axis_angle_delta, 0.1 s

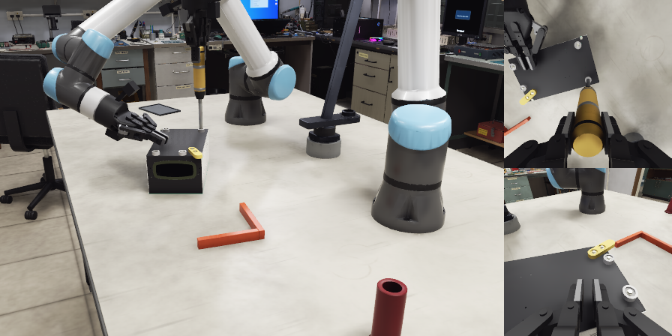R 495 24 122, -70 59 -40, 64 77 0, 10. L 357 -52 305, 0 0 -100, -65 -76 0, 30. Camera 755 1112 471, -40 -84 -36, -91 42 1

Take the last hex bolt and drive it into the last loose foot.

right rotation: 0.64 0.75 0.14 0.1
left position: 0.0 0.0 -0.2; gripper: 0.0
